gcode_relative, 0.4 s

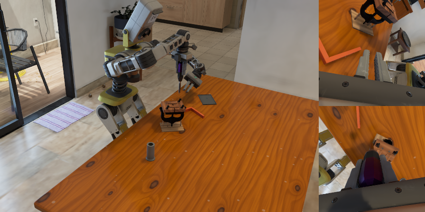R 370 -17 324, 0 1 -100, 97 -26 0, 32. L 340 156 136, -5 -91 -41, -80 -21 57, 12. Base. Camera 1055 -1539 993, -42 78 -47, 87 49 3

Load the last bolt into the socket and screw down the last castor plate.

T1 G91 G1 X8.8 Y-29.9 Z-19.1 A0.0 B0.0 C-2.7 S22.2
T2 G91 G1 X6.3 Y18.6 Z-35.0 A20.6 B26.0 C20.3 S12.1
